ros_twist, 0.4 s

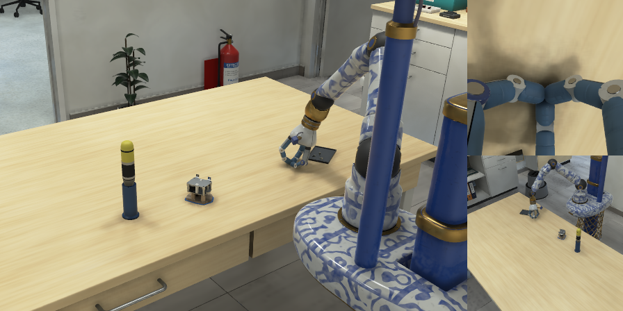R 529 -165 2, 20 27 -94, 97 -15 17, 1, tips 0 -9 132, 7 4 132, -8 4 132. Base. Camera -750 1092 884, 71 -56 -43, -61 -79 3

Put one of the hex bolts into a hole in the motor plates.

twist: {linear: {x: -0.002, y: -0.001, z: 0.025}, angular: {x: 0.00, y: 0.00, z: 0.00}}
gripper: {position: 0.000}
thumb: {thumb_x: 0.000, thumb_y: 0.003, thumb_z: -0.001}
index: {index_x: 0.000, index_y: 0.000, index_z: 0.000}
middle: {middle_x: 0.000, middle_y: 0.000, middle_z: 0.000}
cmd_vel: {linear: {x: 0.000, y: 0.000}, angular: {z: 0.000}}
